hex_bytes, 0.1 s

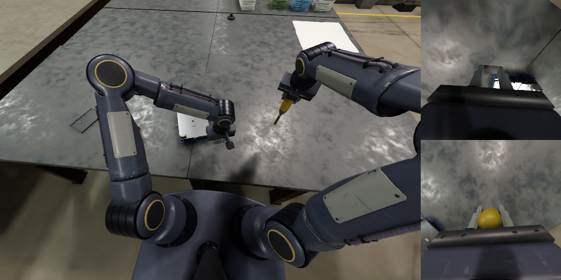R 307 434 445, 21 91 36, 86 0 -51, 34. L 37 612 359, -4 99 11, -97 -1 -23, 31. Base. Camera 690, 0 86 51, 100 0 0

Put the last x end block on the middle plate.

800800800800800800FF179384181680971880BD05800800800
